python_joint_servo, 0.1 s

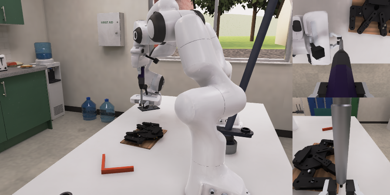R joints -9 26 6 135 83 79 19, 505 -189 126, 0 99 -17, 100 0 0, 12. L joints 41 28 13 80 -7 73 54, 505 -179 335, 1 0 -100, 0 100 0, 34. Camera 18 1080 545, 33 -91 -26, -94 -34 -1
right.servo_j([-0.151, 0.462, 0.106, 2.355, 1.448, 1.383, 0.330])
right.gripper.move(0.012)
left.servo_j([0.710, 0.487, 0.224, 1.392, -0.117, 1.272, 0.945])
left.gripper.move(0.034)

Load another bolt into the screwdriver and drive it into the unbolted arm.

right.servo_j([-0.152, 0.464, 0.101, 2.350, 1.432, 1.381, 0.334])
right.gripper.move(0.017)
left.servo_j([0.710, 0.477, 0.226, 1.371, -0.113, 1.302, 0.942])
left.gripper.move(0.024)
